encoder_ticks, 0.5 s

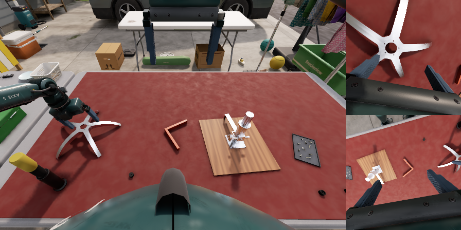R joints 111 15 -78 86 -70 108 -103, 416 -18 470, 0 0 -100, 0 100 0, 110. L joints 79 54 -102 64 -75 62 15, 537 396 110, 7 -21 -98, 16 -96 22, 110. Torso joints 453. Base. Head 0 47. Camera 109 0 621, 68 0 -73, 0 -100 0
3310,2216,1159,3029,1252,3273,873,110,2943,2662,886,2777,1200,2753,2215,110,453,0,0,2048,2049,2583

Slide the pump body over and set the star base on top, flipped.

3312,2216,1160,3029,1253,3274,873,110,2991,2625,841,2744,1105,2830,2189,110,453,0,0,2048,2049,2583
